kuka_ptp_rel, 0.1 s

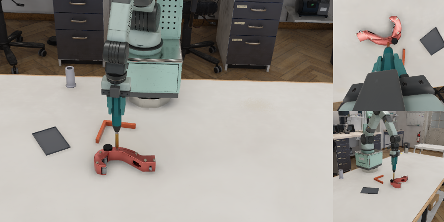R joints 13 30 1 116 -1 34 -7, 420 -120 206, 0 0 -100, -8 -100 0, 32. Camera 1730 -39 1091, -83 6 -56, 4 100 5

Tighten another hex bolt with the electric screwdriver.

PTP_REL {A1 -0.06, A2 0.22, A3 -0.01, A4 -0.02, A5 0.00, A6 -0.20, A7 0.06}
GRIP(0.1)
